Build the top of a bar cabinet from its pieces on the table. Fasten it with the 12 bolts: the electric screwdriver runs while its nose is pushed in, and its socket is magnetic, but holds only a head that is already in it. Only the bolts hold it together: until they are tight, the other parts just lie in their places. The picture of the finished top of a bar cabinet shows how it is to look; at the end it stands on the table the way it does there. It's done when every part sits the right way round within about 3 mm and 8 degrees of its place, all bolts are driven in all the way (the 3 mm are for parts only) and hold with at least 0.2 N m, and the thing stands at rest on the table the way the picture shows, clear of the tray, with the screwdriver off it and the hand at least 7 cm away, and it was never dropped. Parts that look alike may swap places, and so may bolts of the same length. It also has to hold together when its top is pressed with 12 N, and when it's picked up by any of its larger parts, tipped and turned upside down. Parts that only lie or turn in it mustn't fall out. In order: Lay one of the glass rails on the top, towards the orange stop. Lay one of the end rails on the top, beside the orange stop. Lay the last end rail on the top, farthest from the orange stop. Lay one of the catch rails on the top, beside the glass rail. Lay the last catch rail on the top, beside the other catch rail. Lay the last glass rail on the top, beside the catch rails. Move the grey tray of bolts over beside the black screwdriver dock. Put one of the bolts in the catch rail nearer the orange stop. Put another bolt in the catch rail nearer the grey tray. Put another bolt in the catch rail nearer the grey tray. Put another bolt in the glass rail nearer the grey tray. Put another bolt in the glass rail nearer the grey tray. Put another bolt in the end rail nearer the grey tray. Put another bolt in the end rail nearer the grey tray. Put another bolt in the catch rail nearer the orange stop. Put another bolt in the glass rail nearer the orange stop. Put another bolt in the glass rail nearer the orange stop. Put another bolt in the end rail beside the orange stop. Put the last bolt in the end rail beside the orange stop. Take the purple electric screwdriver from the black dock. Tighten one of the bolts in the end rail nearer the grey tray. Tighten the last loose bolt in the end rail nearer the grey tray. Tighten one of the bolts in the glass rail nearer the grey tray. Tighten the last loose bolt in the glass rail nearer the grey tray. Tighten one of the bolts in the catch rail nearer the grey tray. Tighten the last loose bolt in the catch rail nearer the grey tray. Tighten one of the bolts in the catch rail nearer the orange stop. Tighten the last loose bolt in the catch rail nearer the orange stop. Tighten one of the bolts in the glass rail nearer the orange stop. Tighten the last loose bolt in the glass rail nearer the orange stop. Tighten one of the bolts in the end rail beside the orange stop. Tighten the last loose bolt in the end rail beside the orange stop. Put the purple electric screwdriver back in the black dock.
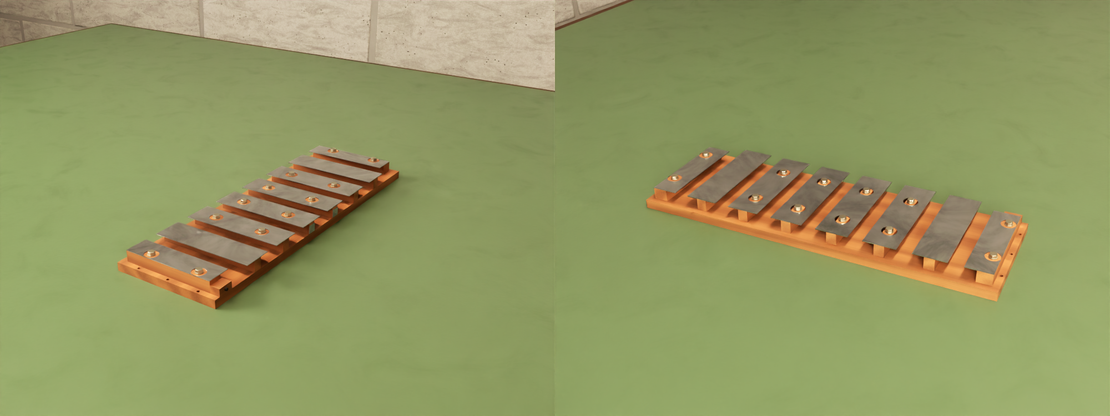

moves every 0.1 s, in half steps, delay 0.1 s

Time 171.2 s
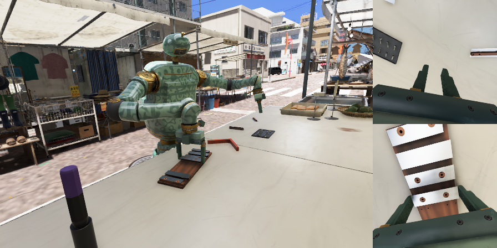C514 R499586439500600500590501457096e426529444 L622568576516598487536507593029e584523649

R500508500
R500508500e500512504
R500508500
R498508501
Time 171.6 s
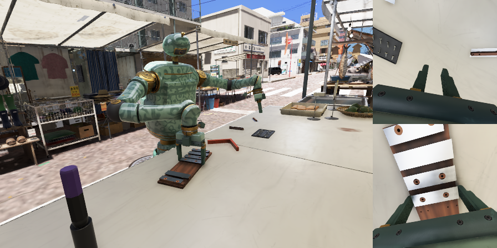C514 R498588439500600500590500457096e426531445 L622567576516598487536507593029e584523649

L500500500
hold
R500508500
hold
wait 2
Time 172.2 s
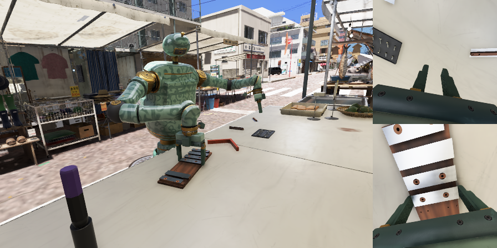C514 R498588439499600500590501457096e426531445 L622568576516598487536507593029e584523649

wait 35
R498506501
R498500501
R498498501499500498514
R500496500499500498509
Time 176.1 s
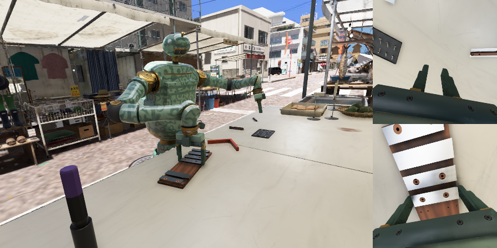C514 R498588439499600500590501457096e426530445 L622568576516598487536507593029e584523649

hold
hold
R499498503
R499490503
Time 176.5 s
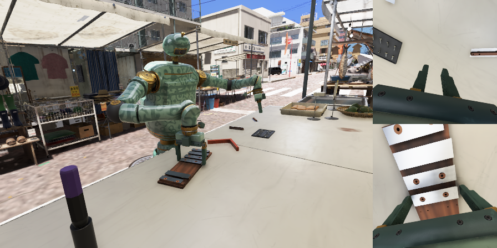C514 R498588439500600500590500457105e426530445 L622567576516598487536507593029e584523649

R498480501
R497468499
R497456499
R497440499
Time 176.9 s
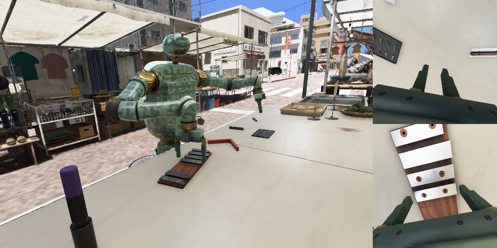C514 R498581439500600500590500457105e425527444 L622567576516598487536507593029e584523649

R498432501
R501434502
R500442500
R500456500
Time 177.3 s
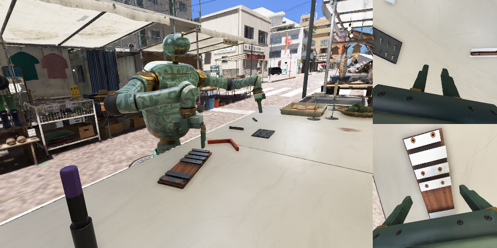C514 R498566439500600500590500457105e426520442 L622568576516598487536507593029e584523649

R500472500
R500486500
hold
hold
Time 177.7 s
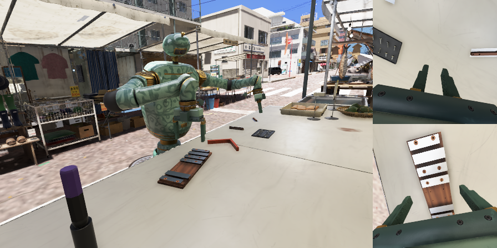C514 R498563439500600500590500457105e426518442 L622568576516598487536507593029e584523649

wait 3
B499501500
B496507500
B491516500
B485525499
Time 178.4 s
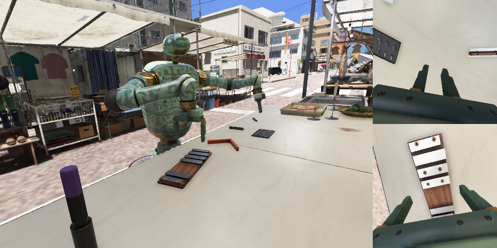C514 R498563441500600500590500457105e427519443 L623567578516598487536506593029e584523650

B481532499
B478536499
B477537499
B478535499
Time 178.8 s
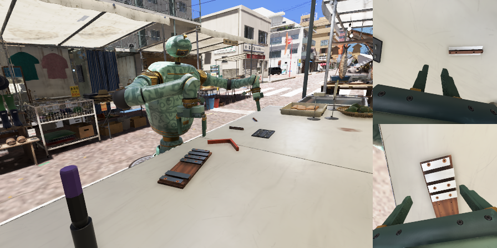C514 R501563460500600500590500457105e429518464 L626568597516598487536507593029e587523670

B481531499
B486524499
B491515500
hold
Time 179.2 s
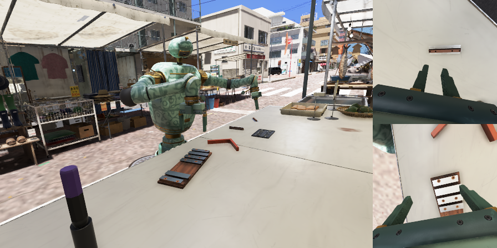C514 R503563473500600500590500457105e431519476 L628568610515598487537507593029e589523682

hold
hold
hold
hold
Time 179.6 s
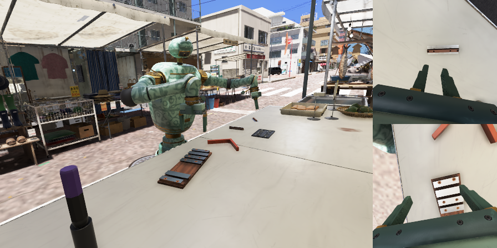C514 R503563473500600500590500457105e431519476 L628568610516598487536507593029e589523682

hold
hold
hold
hold
hold
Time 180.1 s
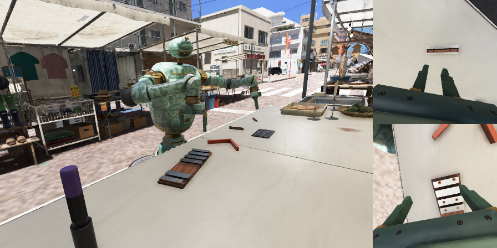C514 R503563473500600500590500457105e431519476 L628568610516598487537507593029e589523682

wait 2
L498500501502504499500
L498502501502512499500
L496504501504522500500
L495506504509532501500
L496510506511542500500
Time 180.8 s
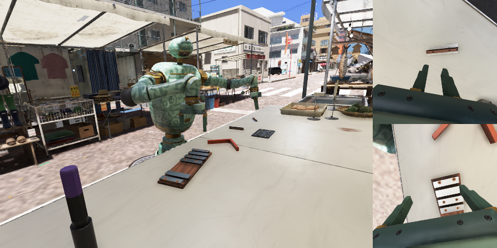C514 R503563473500600500590500457105e431519476 L628568610514598487545505589029e590523682

L497514508511550500500
L497516508512554502500
L497516508512554502500
L498520507510554503500
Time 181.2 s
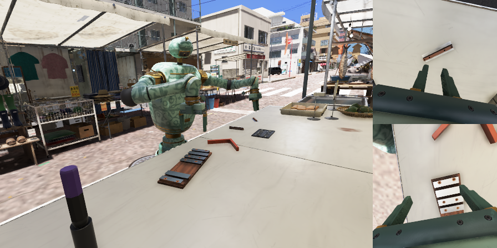C514 R503563473500600500590500457105e431519476 L627572611509599492578498563029e590525680

L496522506510554503500
L495524509510554503500
L495524509509554505500
L497522508507550506500
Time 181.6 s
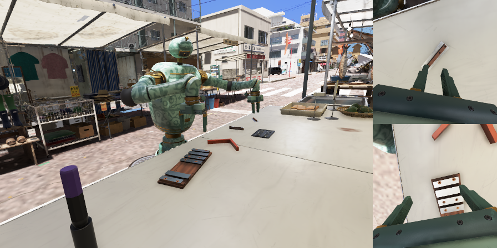C514 R503563473500600500590500457105e431519476 L626577613504600497597497525029e590528678

L496520506506544504500
L498516505504532500500
L500510504503520501500
L499504503501510502500
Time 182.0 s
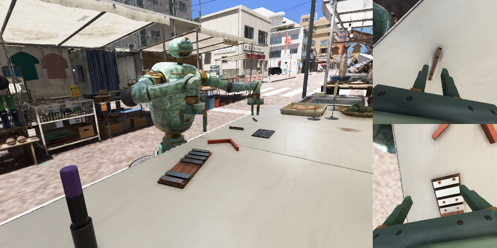C514 R503563473500600500590500457105e431519476 L626581614501600500600499497029e590530677

hold
hold
hold
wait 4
L500502500
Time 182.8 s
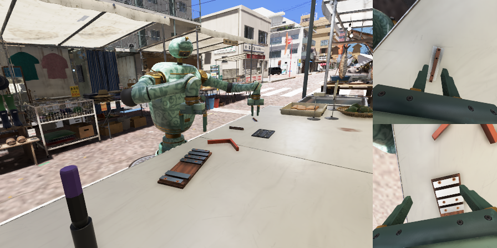C514 R503563473500600500590500457105e431519476 L625582614500600500600500493029e590530677

L499506498
L497512499
L497520499
L499524498502500499500
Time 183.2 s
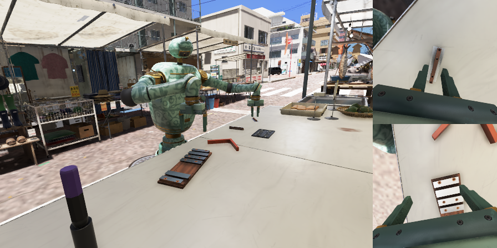C514 R503563473500600500590500457105e431519476 L625584614500600500600500493029e590531677

L499522498
L499518498
L500514500
L500508500
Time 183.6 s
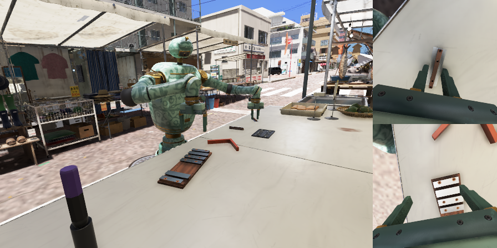C514 R503563473500600500590500457105e431519476 L625589613500600501600500493029e589534676

hold
hold
L498498501499500498471
hold
hold
